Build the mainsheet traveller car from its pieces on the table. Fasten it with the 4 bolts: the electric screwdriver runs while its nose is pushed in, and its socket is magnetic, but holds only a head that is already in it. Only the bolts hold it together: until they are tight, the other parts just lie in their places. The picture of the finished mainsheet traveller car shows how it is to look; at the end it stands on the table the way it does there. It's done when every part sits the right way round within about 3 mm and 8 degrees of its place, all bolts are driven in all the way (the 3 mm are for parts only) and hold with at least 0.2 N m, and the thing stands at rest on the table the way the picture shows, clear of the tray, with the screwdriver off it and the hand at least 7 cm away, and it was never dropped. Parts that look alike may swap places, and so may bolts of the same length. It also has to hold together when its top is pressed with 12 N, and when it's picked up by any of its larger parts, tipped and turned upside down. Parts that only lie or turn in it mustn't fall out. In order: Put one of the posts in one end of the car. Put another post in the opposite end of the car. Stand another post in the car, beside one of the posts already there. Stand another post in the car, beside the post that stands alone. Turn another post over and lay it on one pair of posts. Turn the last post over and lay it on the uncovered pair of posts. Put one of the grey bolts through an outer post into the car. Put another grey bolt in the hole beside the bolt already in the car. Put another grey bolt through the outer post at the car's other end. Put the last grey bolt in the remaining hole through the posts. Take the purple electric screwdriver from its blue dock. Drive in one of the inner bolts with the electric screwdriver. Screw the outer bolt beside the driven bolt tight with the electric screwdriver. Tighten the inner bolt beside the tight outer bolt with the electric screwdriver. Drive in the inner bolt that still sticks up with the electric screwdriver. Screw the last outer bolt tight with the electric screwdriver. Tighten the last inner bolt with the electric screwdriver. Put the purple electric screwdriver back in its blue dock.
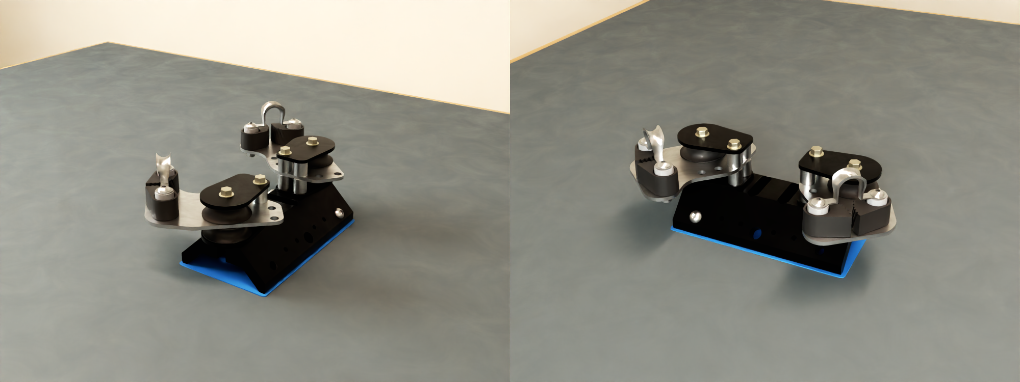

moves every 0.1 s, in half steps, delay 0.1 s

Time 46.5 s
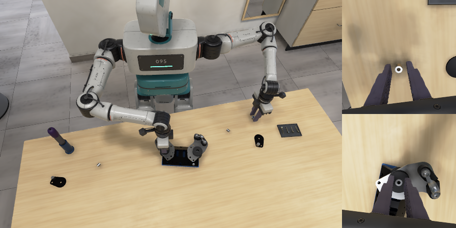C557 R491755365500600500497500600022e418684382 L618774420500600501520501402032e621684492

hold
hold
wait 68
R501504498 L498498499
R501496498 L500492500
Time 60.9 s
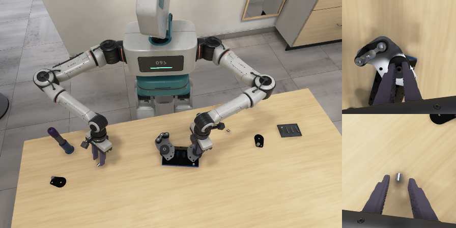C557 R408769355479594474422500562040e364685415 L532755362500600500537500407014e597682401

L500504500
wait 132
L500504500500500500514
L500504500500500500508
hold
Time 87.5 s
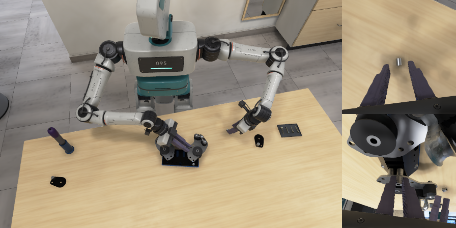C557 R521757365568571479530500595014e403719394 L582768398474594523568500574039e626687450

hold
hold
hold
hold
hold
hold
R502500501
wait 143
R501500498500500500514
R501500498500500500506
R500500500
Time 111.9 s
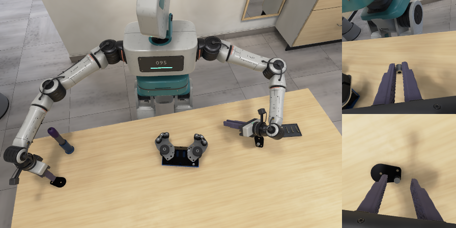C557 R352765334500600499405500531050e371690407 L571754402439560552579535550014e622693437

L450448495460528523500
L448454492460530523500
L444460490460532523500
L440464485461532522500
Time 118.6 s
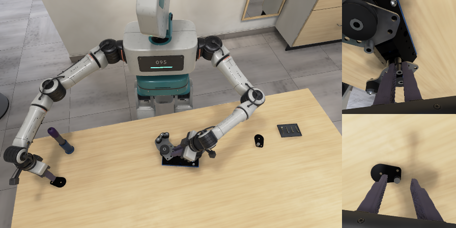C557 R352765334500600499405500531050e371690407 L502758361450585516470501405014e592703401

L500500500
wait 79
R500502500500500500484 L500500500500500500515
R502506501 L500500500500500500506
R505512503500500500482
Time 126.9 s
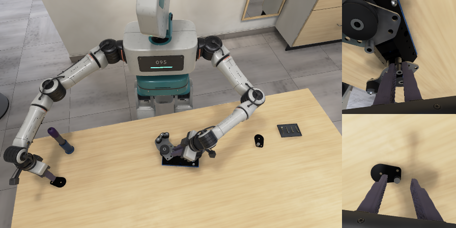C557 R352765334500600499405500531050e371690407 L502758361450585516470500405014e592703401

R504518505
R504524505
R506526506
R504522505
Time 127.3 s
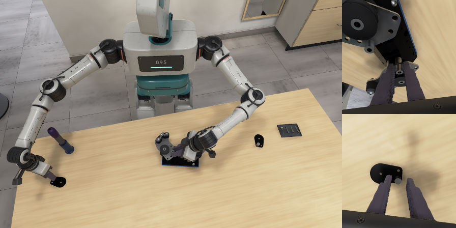C557 R353769335500600500405500531032e371691408 L502758361450585516470500405020e592703401

R502516501
R500512500
R500508500
R500504500
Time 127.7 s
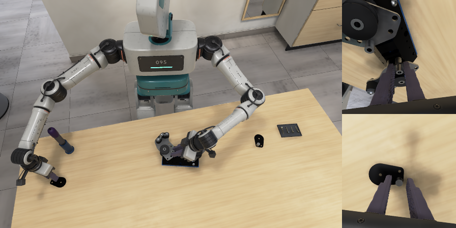C557 R353773335500600500405500531032e371693408 L502758361450585516470501405020e592703401

hold
R500500500500500500468
hold
R500500500
hold
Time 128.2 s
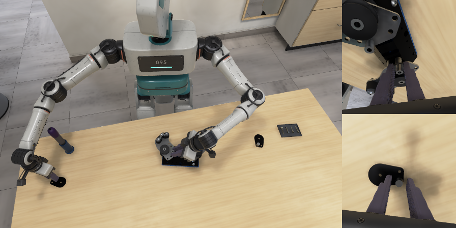C557 R353774335500600500405500531032e371693408 L502758361450585516470501405020e592703401

hold
hold
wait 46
R500492500 L500494500
R501482498 L498484499500500500505
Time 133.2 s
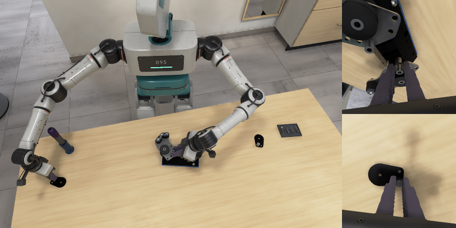C557 R353774335500600500405500531014e371693408 L502758361450585516470501405020e592703401

R505466498499500497500 L496470500502502505500
R513448498498500492500 L489460499504502514524
R524432493494502485500 L480454498510502524500
R537424491491504479500 L471448502514504533538
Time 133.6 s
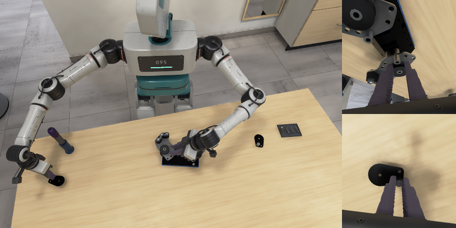C557 R355765335504600498405504532014e369690409 L501750361444581519469500405035e592702401

R553422490489504474500 L465446501516504541500
R566424493488504468500 L462444499518504546506
R577432497488504468500 L460444498519504549500
R583440502488502468500 L460444498517504548500
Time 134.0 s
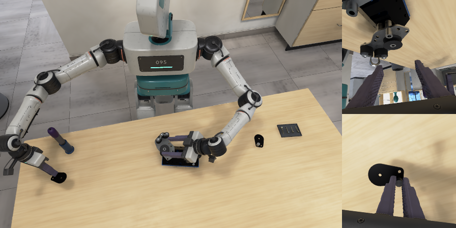C557 R368748333524596489409526533014e365686414 L493738361422556530465502406068e590707401

R589448508489502466500 L462444499517504548500
R596456512489504466500 L462446498517504548500
R600462517489504466500 L463454496516504545500
R600466521489502466500 L470460497514502537500
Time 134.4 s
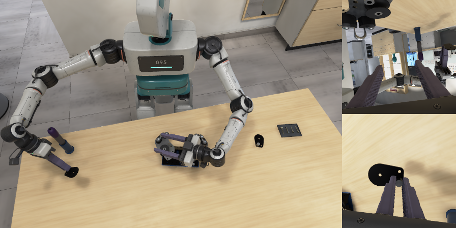C557 R388737335545587479419550532014e360686422 L484726360410520538462500408068e583716401

R602470522489502466500 L479472497511502526500
R604474523490502465500 L488484498506502517500
R601476524490502465500 L494492499
R597478526489502466500
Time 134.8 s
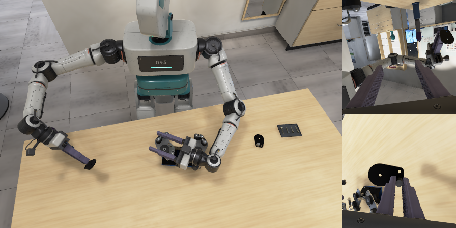C557 R411730340565571472435571528014e356688432 L480721360408501540460499408068e575721400

R596480528489502466500
R597484531489502466500
R596490532489502466500
R595492534489502466500e496500516
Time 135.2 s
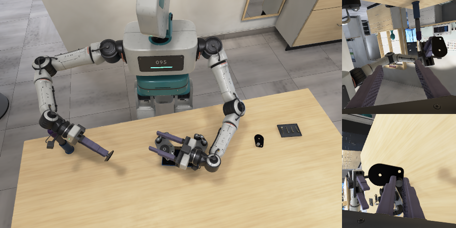C557 R432726347579550465455586523014e353688440 L480720360408501540460499408068e575721400

R595494534489502466500
R591494534491500467500
R566498529495500477500e503528499
R538500519496500486500 Le504498502
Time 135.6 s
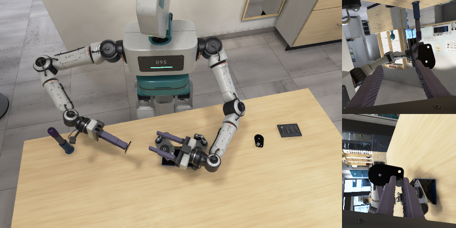C557 R453724354588527462478596517014e353690442 L480721360408501540460500408068e575721400

R526500514496500491500
R525500514498500492500
R525502514499500490500
R527500513497500489500
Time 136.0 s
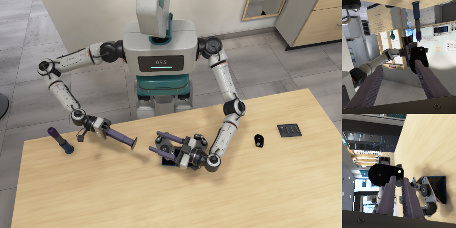C557 R459724358590520461485598514014e354696443 L480721360408501540460500408068e576721400

R529500514497500489500
R544502524495500484500
R555504533494500478500
R545502527494502481500
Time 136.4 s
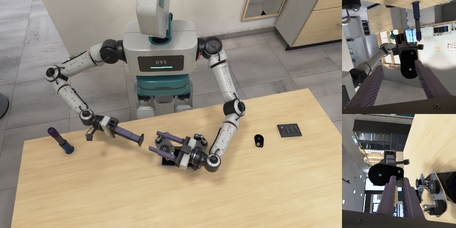C557 R467725362592508461496599511014e357709446 L480721360408501540460500408068e576721400

R529500518495502488500
R513500509498500495500
hold
hold
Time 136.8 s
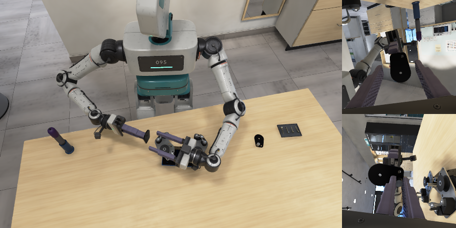C557 R473725366592500460504600509014e362722451 L480720360408501540460500408068e576721400

hold
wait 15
L500500500502500501494
L497500501
L494500503500500500490
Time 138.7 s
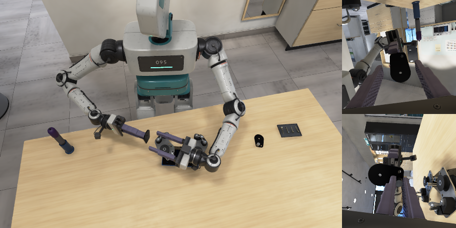C557 R473725366592500460504600509014e362722450 L480721360408500540460500408068e576721400

L488502505
L482502508
L478502511502500501500
L475502512
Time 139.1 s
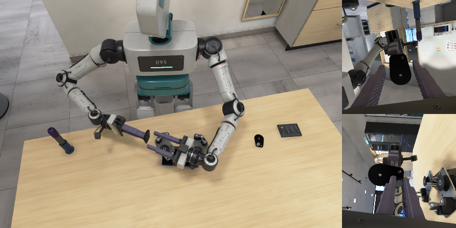C557 R472725366592500460504600509014e362722450 L477721361408500540460500408058e575722400

L479502509
L484500507
L491500504
L494502503
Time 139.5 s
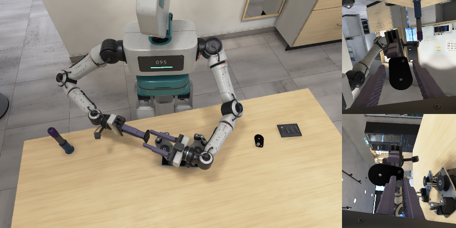C557 R473725366592500460504600509014e362722450 L473721363408500540460500408058e573723401

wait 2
L500500500500500500460
L500500500500500500460
L500500500500500500460
hold
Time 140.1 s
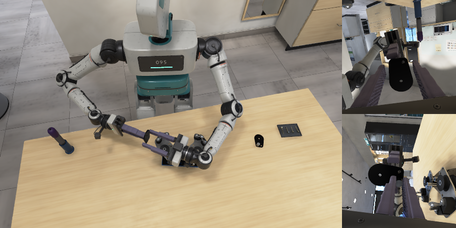C557 R473725366592500460504600509014e362722450 L472721363408500540460500408058e573723401

L500498500500500500460
R500500500 L500500500500500500490
L500500500500500500490
L500500500502500501490
hold
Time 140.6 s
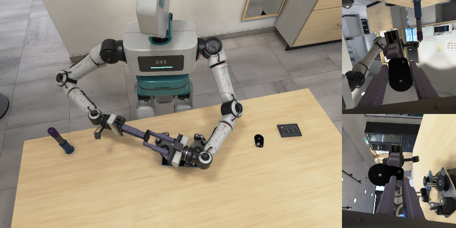C557 R473725366592500460504600509014e362722450 L472721363408500540460500408045e573723401

L500498500500500500500
hold
hold
hold
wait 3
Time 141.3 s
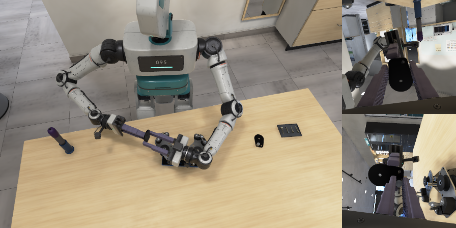C557 R473725366592500460504600509014e362722450 L472721363408500540460500408045e573723401

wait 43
R500502500499500502515
R500502500499500502514
hold
R500500500500500500500
hold
hold
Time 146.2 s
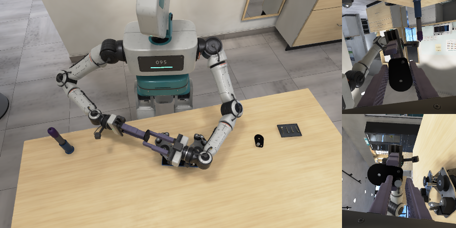C557 R473725366592500460504600509028e362722450 L472721363408500540460501408045e573723401

R497500501 L503502499
R493500505 L508504498501500498500
R484500509 L516506495499500493500
R471500516 L521510495496500482500
R459502521502500505500e492488544 L524518497493498471500
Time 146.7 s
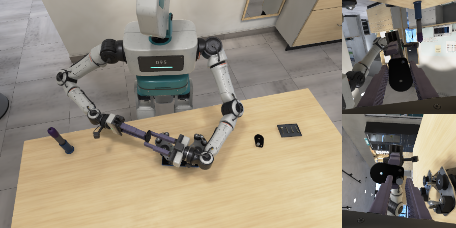C557 R471725367592500460504600509028e362722453 L474722363408502540460501408045e574723401

R452504521506500515500e481464540 L524528502491498458500
R449510522510500524500e469438531 L523534504490498451500
R450514525515500531500e462410520 L521534503489496450500
R452516526518500537500e466402511 L523532504489496450500
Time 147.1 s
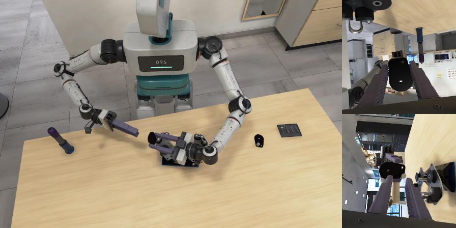C557 R460726372591512460493599513028e358714462 L479728363413531538463507407045e581713399

R455516528520498543500e479422509 L523530504489496450500
R453520527521498546500 L524530502488494452500
R446522527521500548500 L526530503486494451500
R442524527522500551500 L528530504487492449500
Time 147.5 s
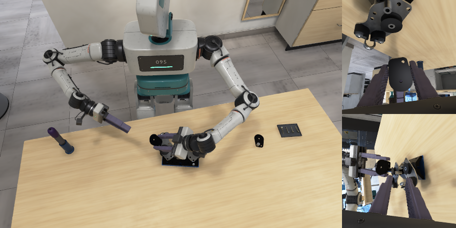C557 R450730378582545465463589526028e353697464 L484735364429564530470512405045e585701396

R437524527522500551500 L529528502485492448500
R439522528522500551500 L531528501485492448500
R437522527522500551500 L531526501483490447500
R436524529522500551500 L531526501482488449500
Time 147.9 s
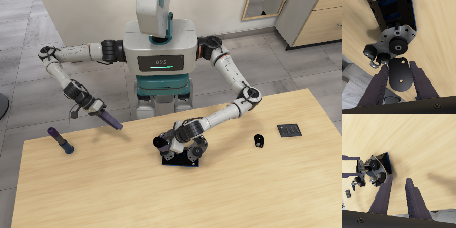C557 R437735384559577475433564539028e351691460 L491741364459589518481511402045e582689392

R436524529522500551500 L528526499484490455500
R438522530522500551500 L523526499485492460500
R442518527521500546500 L518530501489494471500
R447516526517500539500 L511532501493496484500
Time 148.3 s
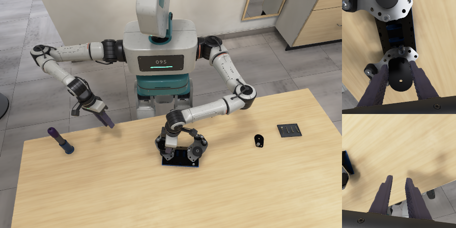C557 R423740390525596490416527547028e351679449 L497747364492600504491503400045e573681388

R462512520513500530500e510470462 L504524500497498494500
R477506513509500521500 L501516498
R489502508 L500508500
R496500503501500503500
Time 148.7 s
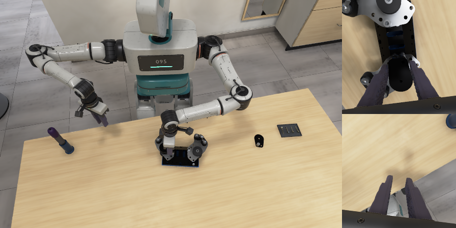C557 R414743395501600500412501548028e353672441 L498753364500600500493500400045e570682387

hold
hold
hold
L500500500
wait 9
L500502500
L500504500
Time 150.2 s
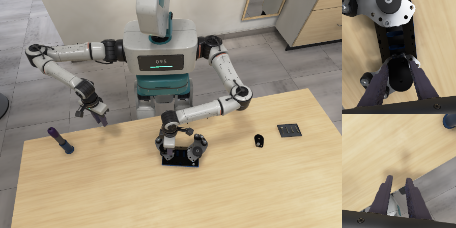C557 R413743395500600500412500548028e354672441 L499753364499600500493500400045e570682387

L500506500
L500508500
L500510500
L500510500
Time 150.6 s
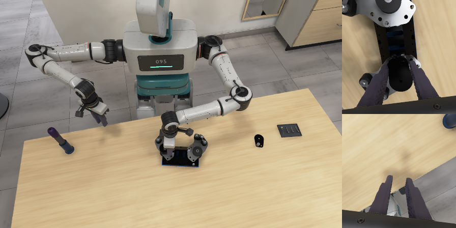C557 R413743395500600500412500548028e354672441 L499754364499600500493500400045e570683387

L500508500
L500508500
L499510502
L500500500
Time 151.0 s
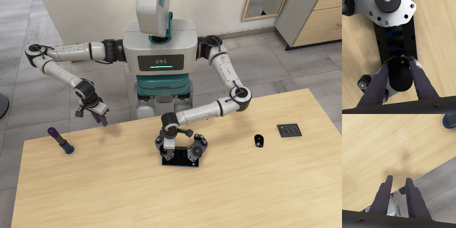C557 R413743395500600500412500548028e354672441 L499756364499600500493500400045e570684387

hold
hold
hold
hold
hold
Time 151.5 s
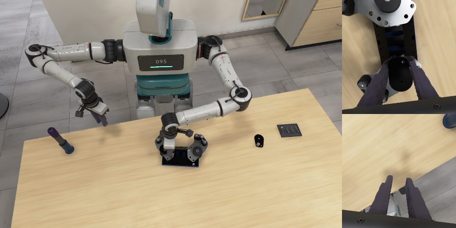C557 R413743395500600500412500548028e354672441 L499756364499600500493500400045e570684387

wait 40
L500500500500500500514
L499500502500500500510
hold
hold
hold
hold
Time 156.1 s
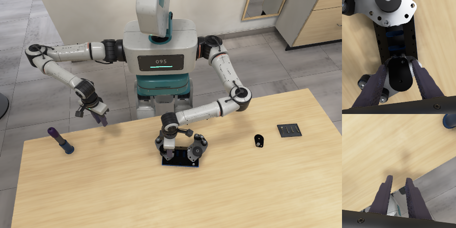C557 R413743395500600500412500548028e354672441 L498756364499600500493500400055e570684387

hold
L500494500
L500484500
L501466498
L499446497
L499432497
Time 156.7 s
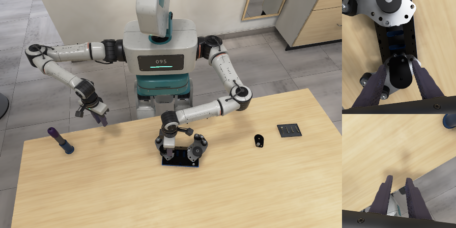C557 R413743395500600500412500548028e354672441 L498752364499600500493500400055e570682387

L501428498
L503440499
L502460501
L502480501
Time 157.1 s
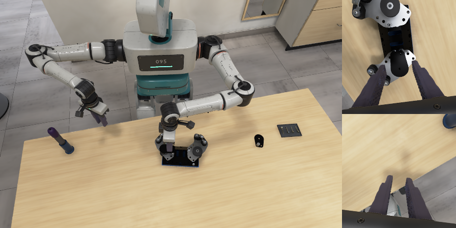C557 R413743395500600500412500548028e354672441 L499738364499600500493500400055e570675388

hold
hold
hold
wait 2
R499500502 L498500499 B499500496
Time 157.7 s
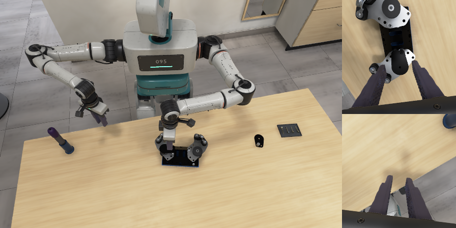C557 R413743395500600500412500548028e354672441 L499735364499600500493500400055e570673388

R494500506500502500500 L491500500500502500500 B497500489
R487500511500504500500 L482500499500504500500 B494500481
R484500516500506500500 L477498501500506500500 B491500473
R483500518500506500500 L475498500500508500500 B489500466
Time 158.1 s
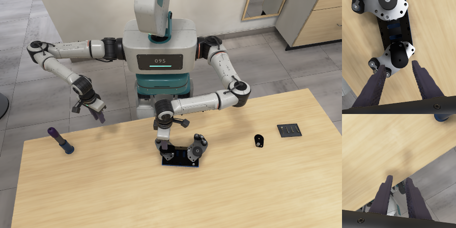C557 R408743402500600500416500554028e352673449 L492735365499600500487500401055e566673386

R483500518500506500500 L475500500500508500500 B487501459
R485500519500506500500 L477500501500506500500 B486501453
R487500520500506500500 L477500504500506500500 B484501446
R487500520500506500500 L477500505498506499500 B482501440
